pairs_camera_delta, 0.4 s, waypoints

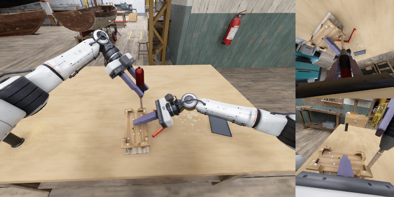R -55 115 507, -89 38 26, -9 -68 73, 0. L -21 -35 472, 64 74 22, 47 -60 64, 36. Base. Camera 1276, 0 -73 -68

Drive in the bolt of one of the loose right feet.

R: position x=+1 y=+5 z=+4 rotation rx=-0.2 ry=+0.5 rz=-0.6 | L: position x=+0 y=-2 z=-2 rotation rx=-0.2 ry=+0.0 rz=+0.0 grip=-36 | base forward=+0 left=+0 turn_left=+0.0
